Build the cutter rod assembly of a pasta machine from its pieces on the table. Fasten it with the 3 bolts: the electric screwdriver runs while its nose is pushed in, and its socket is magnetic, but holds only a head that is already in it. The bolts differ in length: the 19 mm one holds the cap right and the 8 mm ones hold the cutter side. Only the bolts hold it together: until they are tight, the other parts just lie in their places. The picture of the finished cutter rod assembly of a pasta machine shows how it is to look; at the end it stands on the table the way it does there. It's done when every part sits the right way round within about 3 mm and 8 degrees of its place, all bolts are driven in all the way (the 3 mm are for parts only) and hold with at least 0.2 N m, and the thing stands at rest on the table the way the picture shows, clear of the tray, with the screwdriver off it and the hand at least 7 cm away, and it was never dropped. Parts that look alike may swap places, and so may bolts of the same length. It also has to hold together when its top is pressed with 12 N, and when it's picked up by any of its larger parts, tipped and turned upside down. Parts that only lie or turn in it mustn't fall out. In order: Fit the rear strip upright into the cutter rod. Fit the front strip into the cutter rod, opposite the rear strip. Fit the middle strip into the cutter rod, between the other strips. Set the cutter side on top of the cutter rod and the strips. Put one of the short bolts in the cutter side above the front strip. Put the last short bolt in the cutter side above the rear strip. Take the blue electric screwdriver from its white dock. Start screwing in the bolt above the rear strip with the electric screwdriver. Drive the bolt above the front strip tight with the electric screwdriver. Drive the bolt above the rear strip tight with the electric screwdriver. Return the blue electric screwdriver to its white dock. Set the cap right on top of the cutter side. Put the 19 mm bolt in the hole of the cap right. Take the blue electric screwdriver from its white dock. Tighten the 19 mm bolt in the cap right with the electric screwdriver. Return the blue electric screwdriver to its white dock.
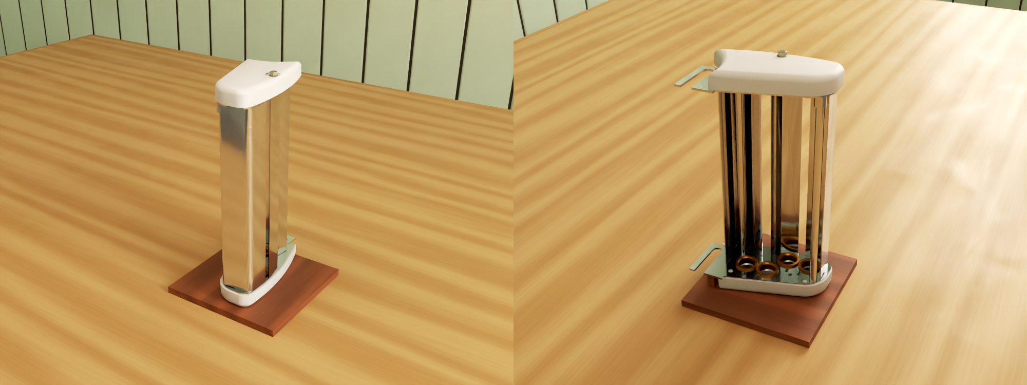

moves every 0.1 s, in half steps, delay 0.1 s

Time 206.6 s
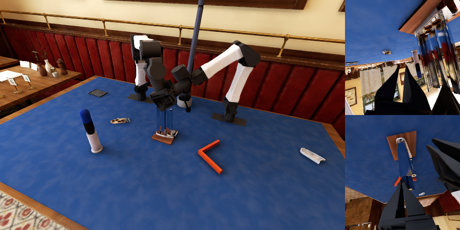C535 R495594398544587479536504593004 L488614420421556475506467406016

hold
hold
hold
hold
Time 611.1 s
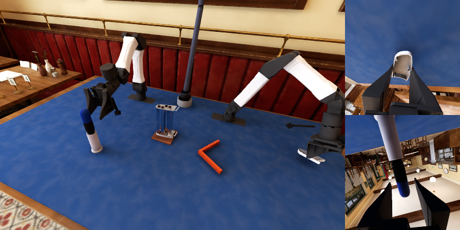C535 R424590388477512403597491476058 L647626362501592460583522551043

R594450489505476444500 L385468462470494528500
R599456457505472448500 L384470470473496531500
R602460441504470450500 L384470478475498534500
R605468438506468452500 L383470484476500536500
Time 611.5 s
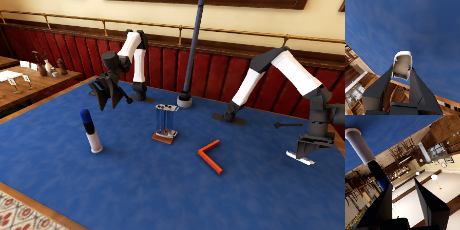C535 R441581386498519402590459490058 L626621355486582444575546548043

R608472441507468455500 L382470488478502538500
R610480443509468457500 L380470488478502538500
R610484443511468457500 L378468489479504541500
R613490446515468458500 L380468489481506543500
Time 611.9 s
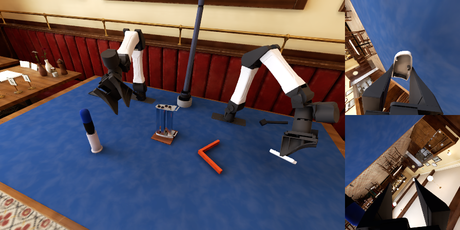C535 R461575374523519405576435505058 L604616353468567433562568539043

R617494449517466459500 L382466490482508545500
R618500453518466461500 L384466490484510548500
R619506457520466463500 L382464490488512549500
R619512465524468464500 L381462492490516549500
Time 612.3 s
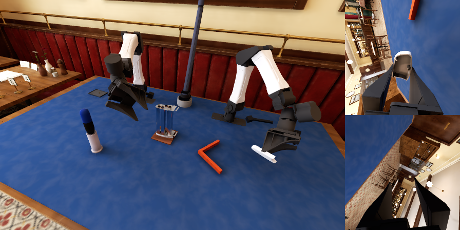C535 R482573364547517414555417513058 L583610351448548429541587529043

R620518472525466466500 L381458494490518549500
R621524478527466467500 L382456496494520548500
R624530483531466470500 L382452498496524548500
R621536488532468472500 L389452506499526547500
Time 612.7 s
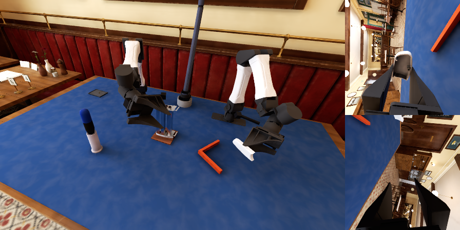C535 R504575358568516428533406510058 L561603350429526435515596521043

R622540491532468474500 L394454517499526545500
R619542496531470478500 L416462520501524537500
R612544501530472482500 L439472518501518527500
R596538501525480487500 L465484513501512516500
